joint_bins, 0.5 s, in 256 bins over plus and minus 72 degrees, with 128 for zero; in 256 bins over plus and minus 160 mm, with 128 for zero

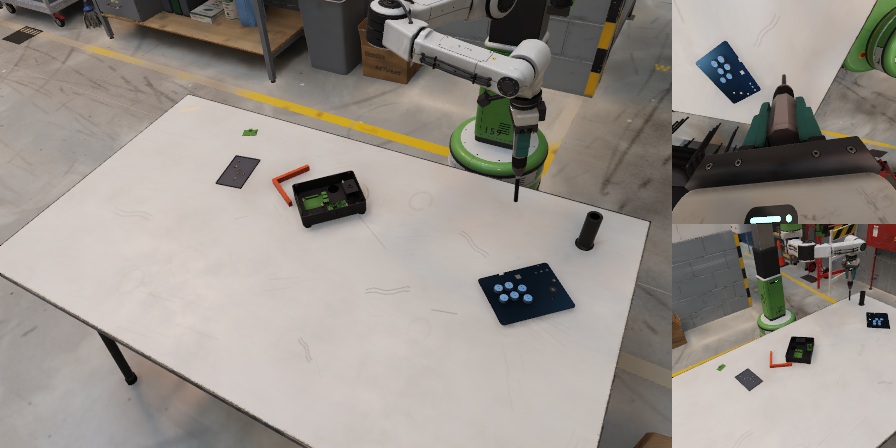R joints 28 98 -93 112 -81 80 148, 676 208 1073, -3 8 -100, -91 -42 -1, 33. Torso joints 469. Base. Camera 1725 373 1897, -56 -39 -73, -49 87 -9

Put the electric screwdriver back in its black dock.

93 131 126 110 130 131 135 0 128 128 128 128
